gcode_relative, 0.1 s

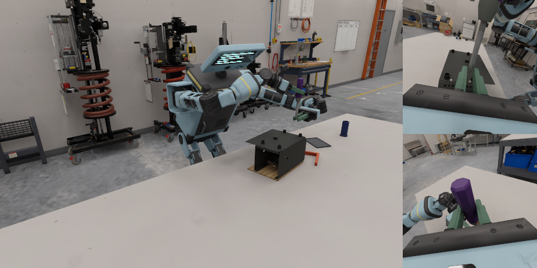R 569 177 371, 53 76 -38, 82 -57 0, 27. L 563 180 224, 3 -99 -13, -100 -3 0, 14. Base. Camera 1352 -924 624, -79 50 -35, 54 84 -4

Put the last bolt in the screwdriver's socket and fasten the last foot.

T1 G91 G1 X0.7 Y-1.4 Z0.2 A0.0 B0.0 C0.0 S0.0
